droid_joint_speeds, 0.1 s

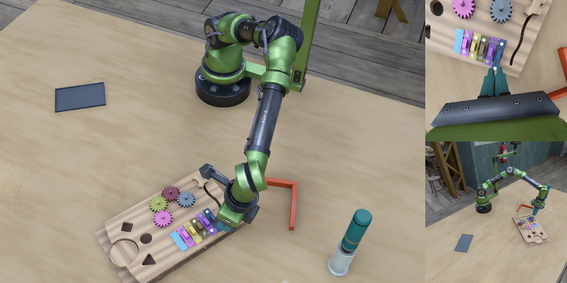R joints -54 55 -44 73 -132 -83 129, 459 210 68, -1 -22 -98, -100 4 0, 6. Camera 936 397 993, -57 -26 -78, -42 91 0

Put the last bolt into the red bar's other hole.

[0.01, 0.06, 0.00, 0.05, 0.00, 0.12, -0.08, 1.00]
